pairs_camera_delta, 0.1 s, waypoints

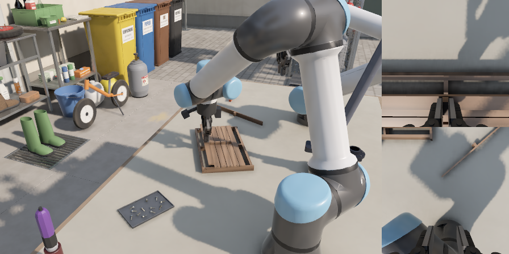R 389 -249 1375, 2 89 46, -8 -46 88, 30. L 61 34 1268, 2 89 46, -7 -46 88, 7. Camera 1454, -2 -88 -47

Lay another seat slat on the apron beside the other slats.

R: position x=+0 y=+0 z=+0 rotation rx=+0.2 ry=+0.2 rz=+0.8 | L: position x=+0 y=+3 z=+3 rotation rx=+0.1 ry=+0.4 rz=+0.1 grip=-7
